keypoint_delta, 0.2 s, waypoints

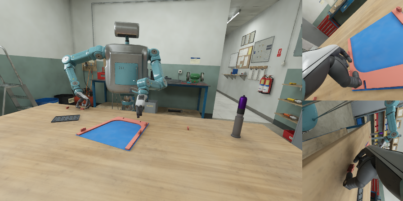R -529 347 1036, -4 82 -58, 99 -2 -10, 23, tips 17 20 107, 16 74 108, 7 43 74. L -62 299 786, -2 100 -2, -1 2 100, 21, tips 17 -21 106, 17 -72 108, 6 -44 74. Base. Camera 353, 1 24 97, 100 -4 0

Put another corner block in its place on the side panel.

R500493491497512519506512518t500499500i500500500m500500500 L500500500500500504500500495t500500500i500500500m500500500 B500500500
